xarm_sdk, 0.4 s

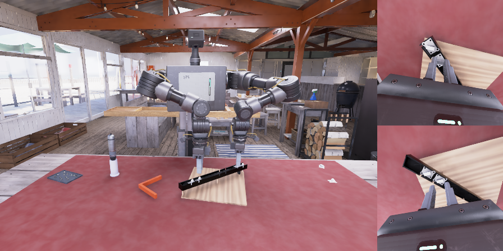R 498 -40 106, 0 0 -100, -95 32 0, 23. L 389 182 78, 1 -1 -100, 95 -31 1, 17. Base. Camera 1359 -188 527, -96 11 -24, 11 99 0
right.set_servo_cartesian([498.0, -39.8, 105.6, 180.0, -0.1, -108.7])
right.set_gripper_position(181)
left.set_servo_cartesian([389.3, 182.5, 77.8, 179.4, 0.2, 71.9])
left.set_gripper_position(135)
base.move(0.0, 0.0, 0.0)

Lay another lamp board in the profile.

left.set_servo_cartesian([388.8, 181.9, 73.7, 179.4, 0.2, 71.9])
left.set_gripper_position(126)
base.move(0.1, 0.0, 0.0)
